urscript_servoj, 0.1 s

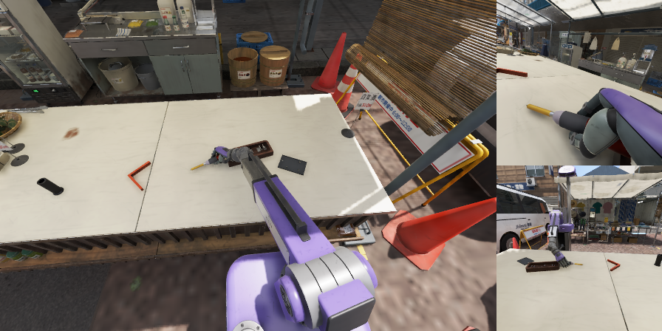R joints -13 66 166 71 -37 -57, 710 300 785, -2 55 -83, 86 43 26, 13, tips 15 32 121, 21 62 123, 4 59 121, -12 57 120, -27 59 108. Torso joints 683. Base. Head -5 54. Camera 29 165 1653, 58 -5 -81, -9 -100 0
servoj([-0.2245, 1.1452, 0.166, 1.2333, -0.6416, -0.9909])
rq_move(219)
set_thumb([0.015, 0.032, 0.121])
set_index([0.021, 0.062, 0.123])
set_middle([0.004, 0.059, 0.121])
set_ring([-0.012, 0.057, 0.120])
set_little([-0.027, 0.059, 0.108])
set_torso([0.683])
set_base([0.000, 0.000, 0.0000])
set_head([-0.0877, 0.9425])

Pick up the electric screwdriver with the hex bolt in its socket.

servoj([-0.2242, 1.1604, 0.163, 1.2191, -0.6502, -0.9690])
rq_move(255)
set_thumb([0.017, 0.044, 0.117])
set_index([0.021, 0.053, 0.120])
set_middle([0.004, 0.058, 0.121])
